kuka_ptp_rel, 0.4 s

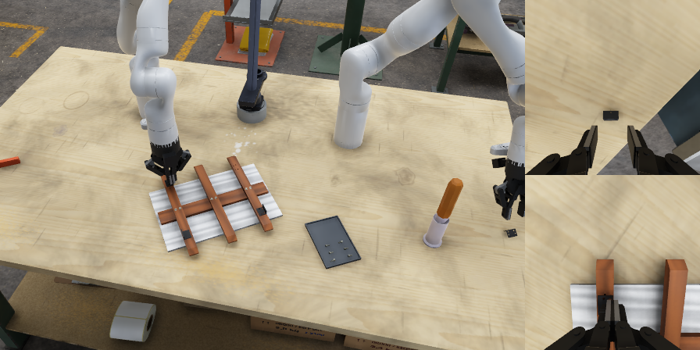R joints 45 33 20 117 -20 33 -156, 393 -138 64, 0 0 -100, -57 82 0, 0. L joints -45 41 33 109 -65 38 -84, 322 777 69, 30 15 -94, -45 89 0, 38. Camera 1254 307 1014, -69 -15 -71, -21 98 0

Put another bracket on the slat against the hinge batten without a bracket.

R: GRIP(0.0)
L: PTP_REL {A1 -0.01, A2 0.26, A3 -0.01, A4 -0.28, A5 0.07, A6 0.22, A7 -0.29}
